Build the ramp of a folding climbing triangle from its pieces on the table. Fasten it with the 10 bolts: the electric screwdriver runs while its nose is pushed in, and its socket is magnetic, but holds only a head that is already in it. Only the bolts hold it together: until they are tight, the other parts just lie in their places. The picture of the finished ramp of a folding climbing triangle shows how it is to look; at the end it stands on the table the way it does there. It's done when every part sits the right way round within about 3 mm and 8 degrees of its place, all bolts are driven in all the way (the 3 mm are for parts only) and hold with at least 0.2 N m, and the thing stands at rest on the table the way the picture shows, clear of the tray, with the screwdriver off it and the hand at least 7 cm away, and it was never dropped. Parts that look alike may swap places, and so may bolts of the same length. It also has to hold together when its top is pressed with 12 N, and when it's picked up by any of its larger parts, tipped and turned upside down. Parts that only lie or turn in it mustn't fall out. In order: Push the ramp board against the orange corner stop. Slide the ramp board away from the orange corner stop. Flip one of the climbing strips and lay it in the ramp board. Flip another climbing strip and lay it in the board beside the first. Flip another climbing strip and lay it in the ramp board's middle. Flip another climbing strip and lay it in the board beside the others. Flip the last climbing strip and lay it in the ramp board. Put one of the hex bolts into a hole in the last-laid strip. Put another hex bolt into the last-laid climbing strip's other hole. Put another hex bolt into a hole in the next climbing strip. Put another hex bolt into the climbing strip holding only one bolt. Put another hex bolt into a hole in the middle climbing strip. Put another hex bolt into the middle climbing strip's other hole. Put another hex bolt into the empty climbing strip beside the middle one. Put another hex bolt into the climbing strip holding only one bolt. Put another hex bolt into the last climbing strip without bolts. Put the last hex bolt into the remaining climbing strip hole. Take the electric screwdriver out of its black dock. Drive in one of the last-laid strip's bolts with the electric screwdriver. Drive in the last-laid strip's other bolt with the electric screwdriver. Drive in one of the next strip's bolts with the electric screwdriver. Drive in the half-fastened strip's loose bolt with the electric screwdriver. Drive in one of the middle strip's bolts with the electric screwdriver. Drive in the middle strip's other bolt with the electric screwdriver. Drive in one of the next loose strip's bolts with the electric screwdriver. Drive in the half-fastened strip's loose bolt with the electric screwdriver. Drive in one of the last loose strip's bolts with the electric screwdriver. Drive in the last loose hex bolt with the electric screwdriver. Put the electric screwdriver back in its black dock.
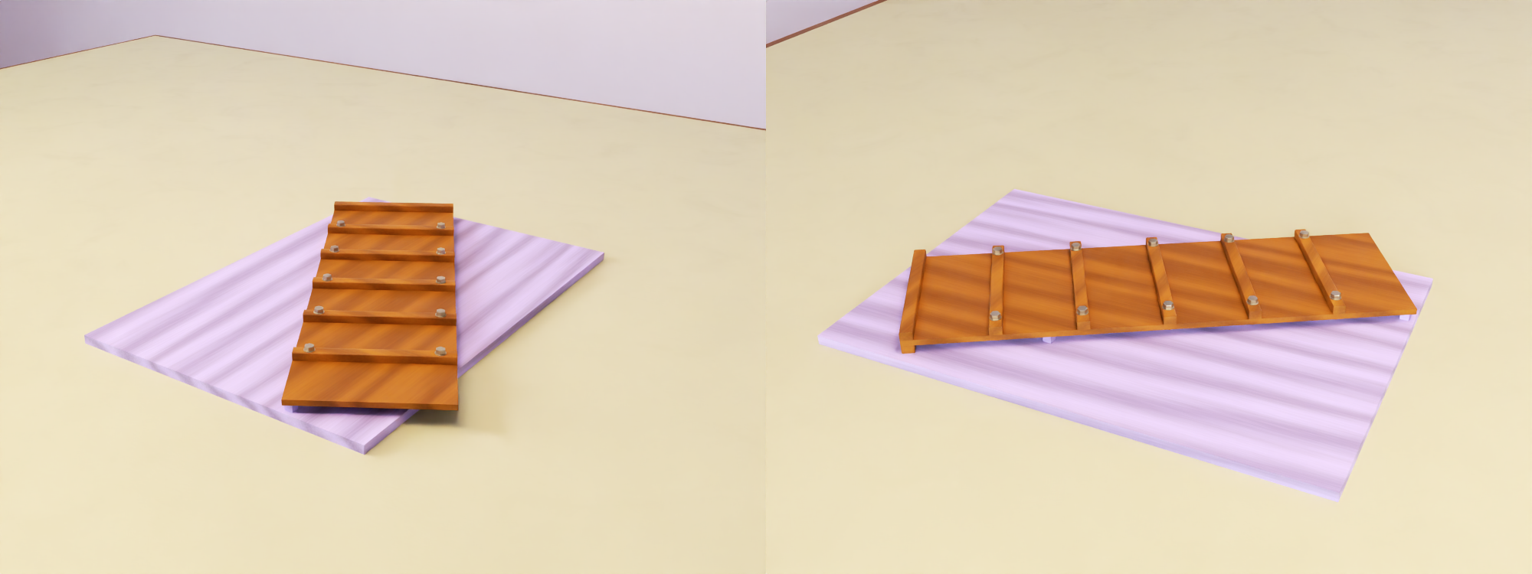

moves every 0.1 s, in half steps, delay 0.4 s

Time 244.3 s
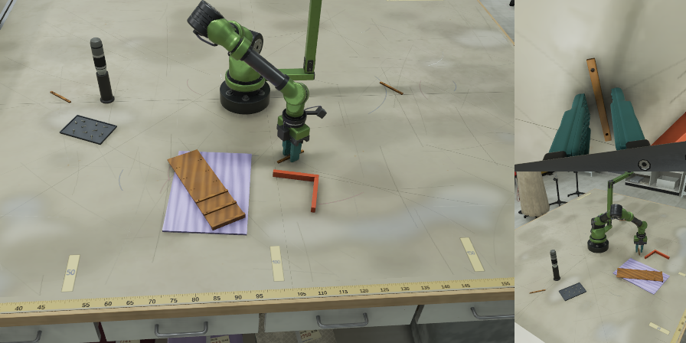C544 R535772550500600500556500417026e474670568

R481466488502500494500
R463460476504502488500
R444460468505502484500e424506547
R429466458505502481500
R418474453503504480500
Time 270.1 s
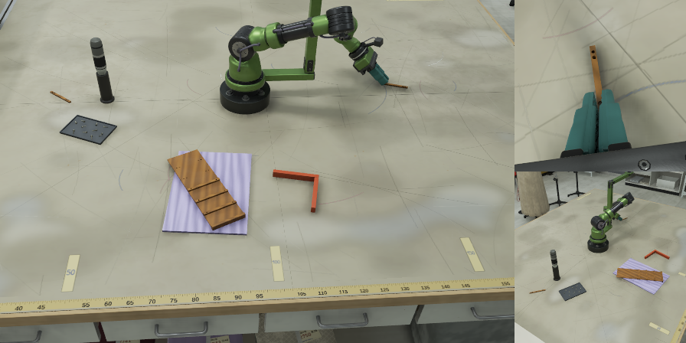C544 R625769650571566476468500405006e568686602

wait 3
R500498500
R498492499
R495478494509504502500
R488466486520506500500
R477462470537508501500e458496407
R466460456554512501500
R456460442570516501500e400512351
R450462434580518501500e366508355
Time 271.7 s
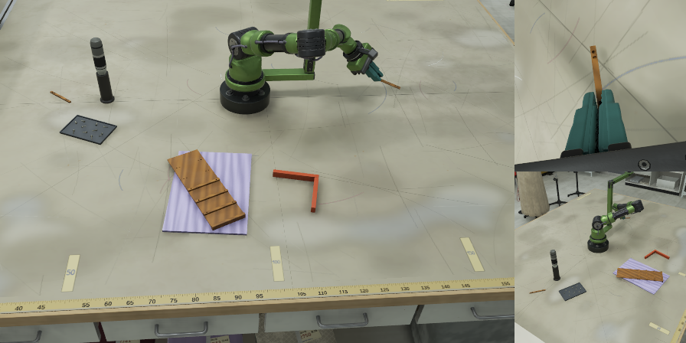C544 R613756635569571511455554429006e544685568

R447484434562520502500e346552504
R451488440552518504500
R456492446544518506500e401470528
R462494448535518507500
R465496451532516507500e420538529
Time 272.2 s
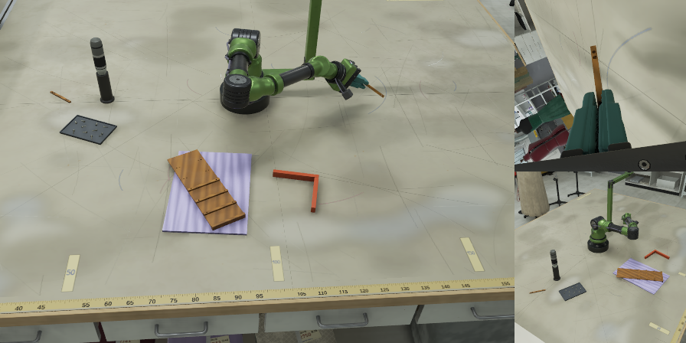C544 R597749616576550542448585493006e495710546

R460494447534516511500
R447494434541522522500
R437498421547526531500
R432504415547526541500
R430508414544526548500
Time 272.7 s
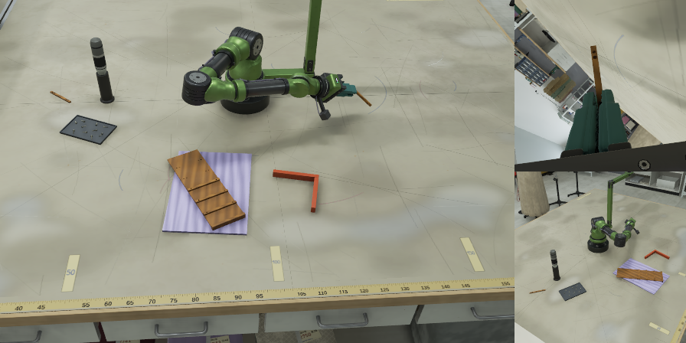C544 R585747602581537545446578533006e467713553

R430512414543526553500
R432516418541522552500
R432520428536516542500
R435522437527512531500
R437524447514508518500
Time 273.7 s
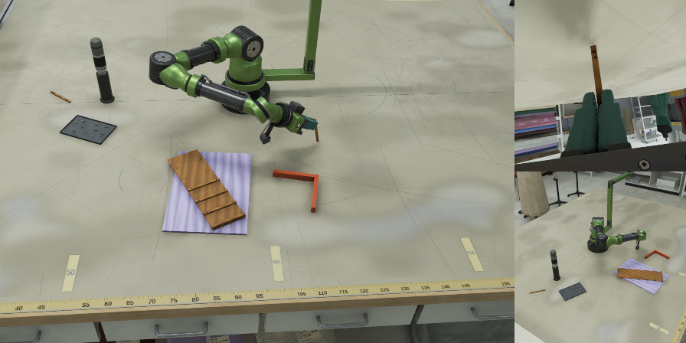C544 R550752563569556546444501583006e442709572

R464534475462500556500
R469536479461498558500
R475538483463498555500
R480540487465500549500
R486536489471500541500e582450485
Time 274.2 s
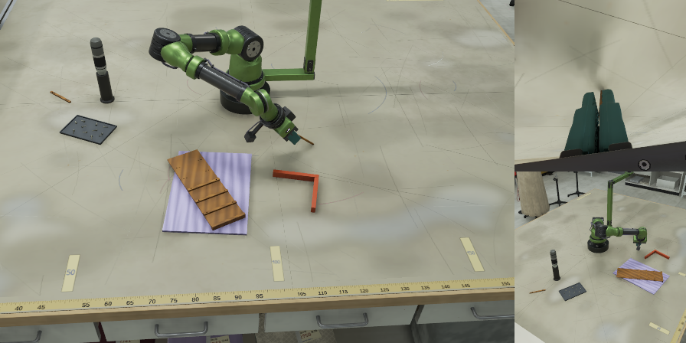C544 R537760555545584530444500583007e445693574

R490530493480500530500
R495520496487500517500
R498512499493500510514
R500506500496500505506
R500502500
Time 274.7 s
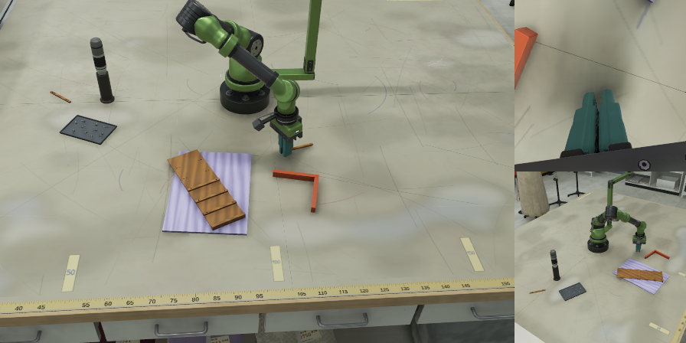C544 R531769551502600502444500583007e466670572

hold
R502500501500500500513
R508498506501500498500
R520498513504500495500
R533500523505500494500
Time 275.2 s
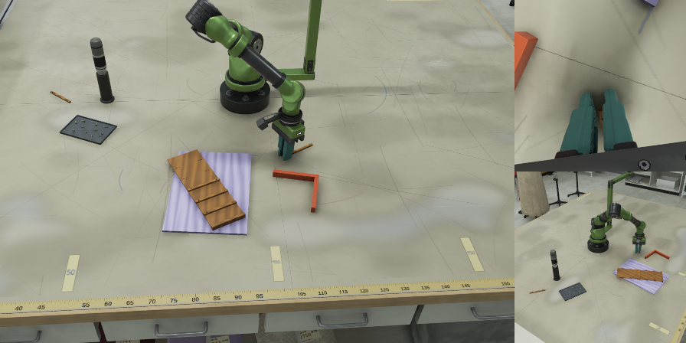C544 R531772550496600497444500583013e473668570

R541500529504500495500
R541502529502500497500
R535504524
R521504516
R511504508
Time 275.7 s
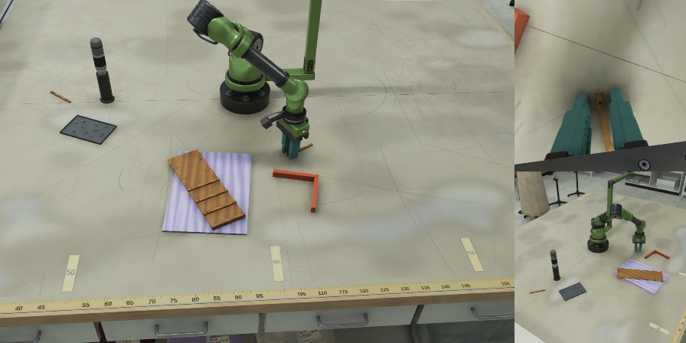C544 R536772554499600499444500583026e474669569

hold
hold
hold
hold
hold
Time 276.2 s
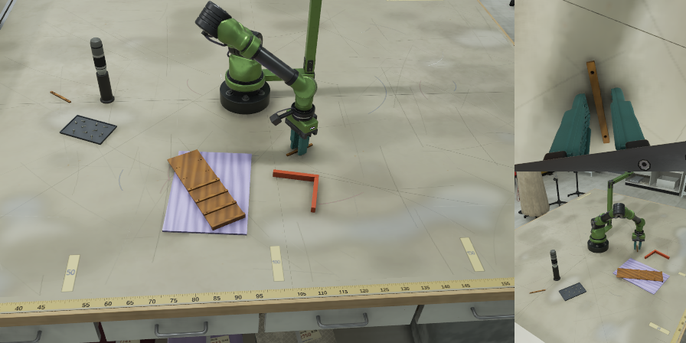C544 R542772558499600499444500583026e479669566

hold
hold
hold
hold
R502504501501500498474
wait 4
R500504500
R500500500
R500494500
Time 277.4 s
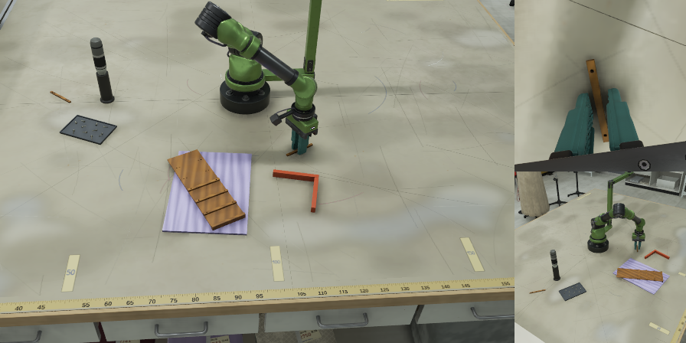C544 R542772558500600500444500583012e479669566

R495484496
R483472492e477488520
R467464485500502500500
R447462477
R430466469500502500500
R415472463499502502500e437490553
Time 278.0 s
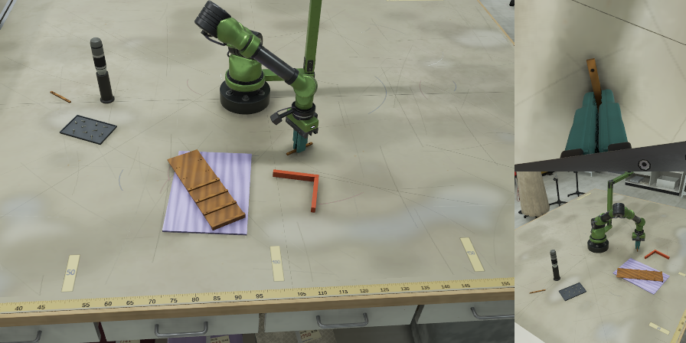C544 R542770558500600500444500583006e479668567

R408476460499504502500
R406480458
R408484460502502501500
R414488464502502501500e493476545
R417492467e538448546
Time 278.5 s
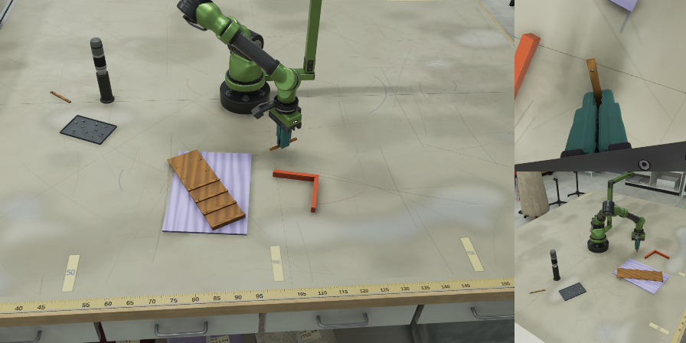C544 R527761552500600500445500584006e465664579

R414492462499504502500e549448538
R407494457e531470521
R404500457499502502500e514488505
R405506460499502502500e508498493
R409512461499502502500e505504484
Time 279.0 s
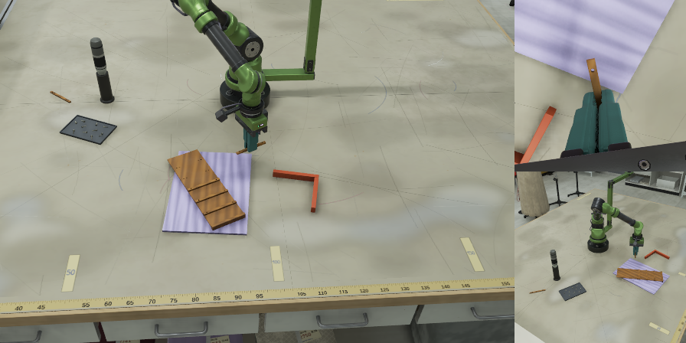C544 R503757542500600501447499585006e460659592

R415516463500502500500e503510477
R432522471500502500500e499514474
R453522479499502502500
R474518488e501508483
R488514496
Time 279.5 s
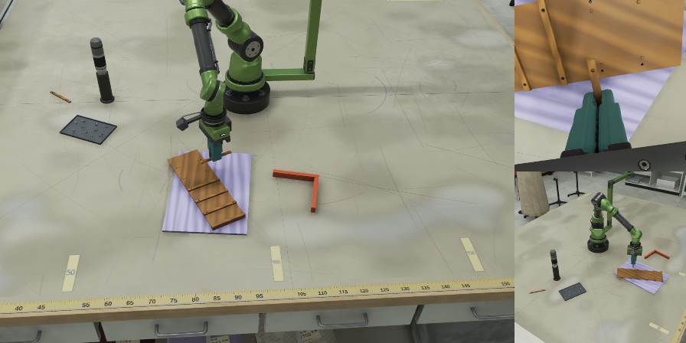C544 R478758531500600500450500586006e465655593

R497506498
hold
hold
hold
hold
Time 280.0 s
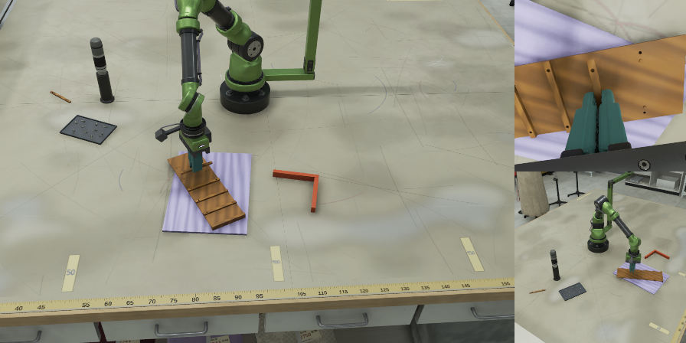C544 R466763526500600500451500587006e464658588

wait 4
R500502500
R500504500
R500508500
R500514500
R500518500
R500518500
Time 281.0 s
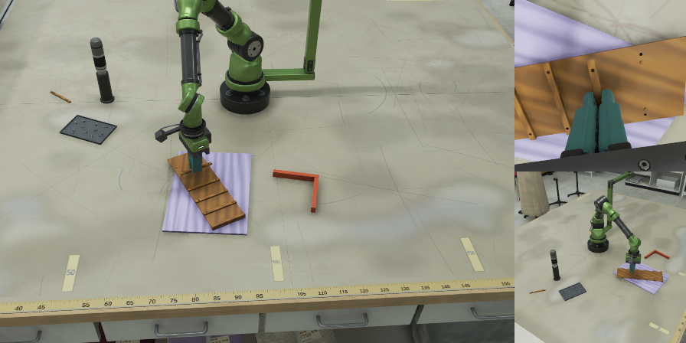C544 R466763526500600500451500587006e464658588

R500516500
R500512500
R500506500
R500504500
R500504500
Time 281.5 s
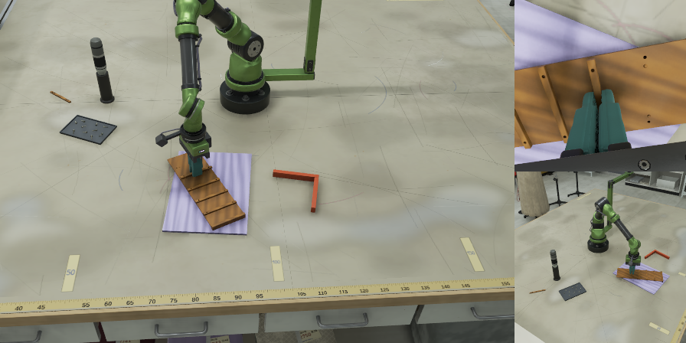C544 R466767526500600500451500587006e463660586

hold
hold
hold
R500504500500500500500
hold
R500504500500500500514
R500502500500500500508
R500500500
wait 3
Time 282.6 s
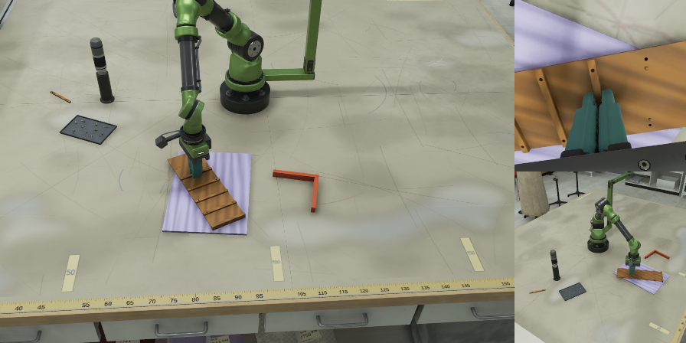C544 R466768526500600500451500587006e463661585

hold
hold
hold
hold
hold
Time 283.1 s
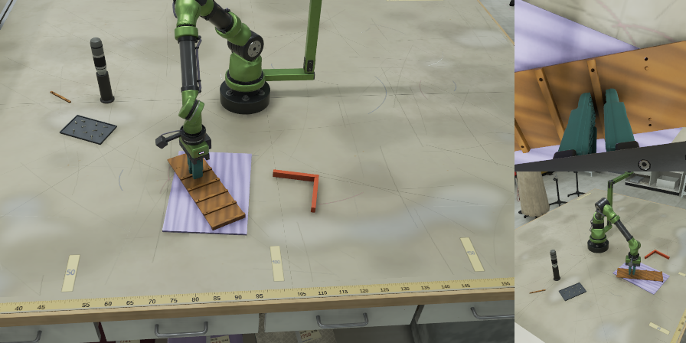C544 R466768526500600500451500587014e463661585

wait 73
R500496500
R500490500
R492478507502504501500
R479470517503508502500e517480518
R459468531506512505500e526472522
R442468546508518509500e531470521
R428474558510526513500
R419480564512530514500
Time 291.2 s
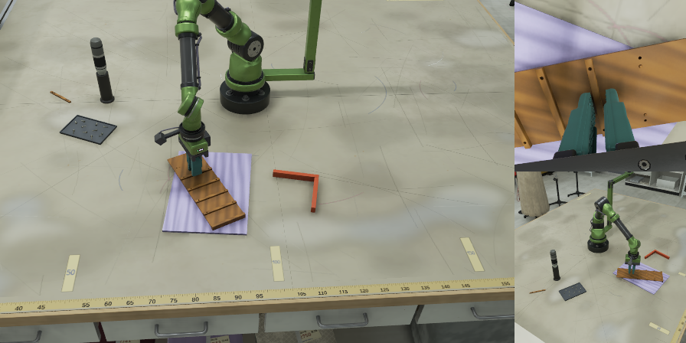C544 R465765527499600501453499588014e464660587

R411486568512530514500e512488514
R409488569512530514500
R411490570511530516500
R409492569511530518525
R409494569510528520500e500500500
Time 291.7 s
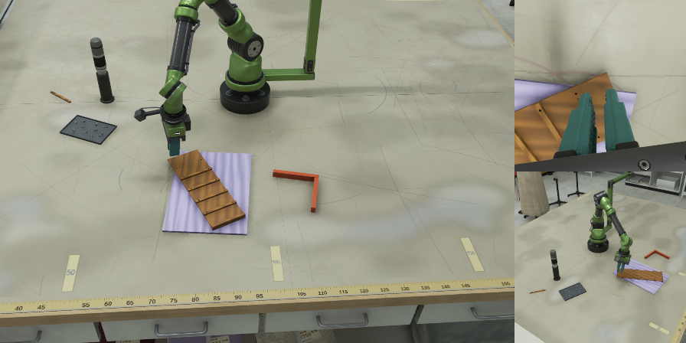C544 R447758541491599510473488595014e469653593

R411496568510528520500
R413496567507528520500
R412500569507528520500e490508490
R411500570506528522500
R411500570506528522500
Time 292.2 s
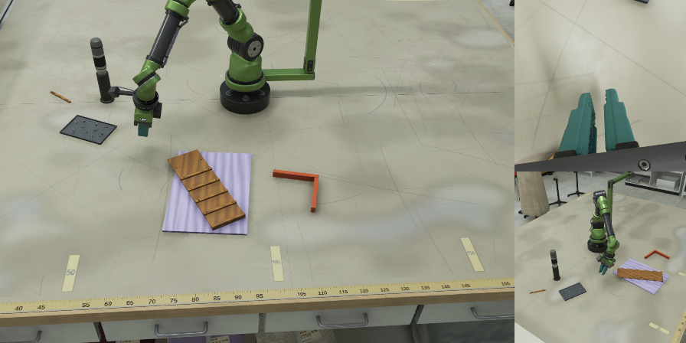C544 R423756560480595523502477597014e470652595

R411502570505526524500
R411506568505526524500
R411506568503526525500e474528475
R411506568503526525500
R411506568503524525500
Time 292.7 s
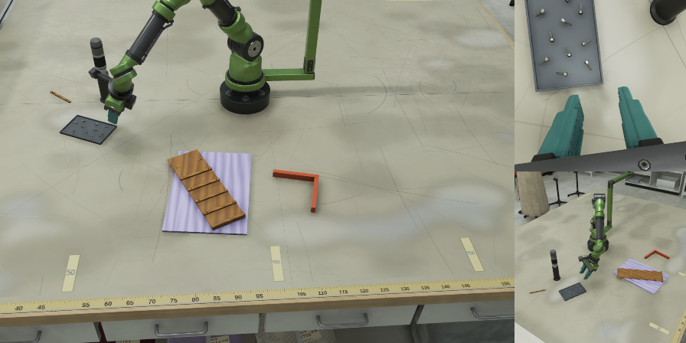C544 R399756579470589535533475591039e466654594

R409510569502524527500
R411512568501522528500e463548476
R413512564501522528500
R419514559502520527500e463556479
R429514554500516523500e465556483
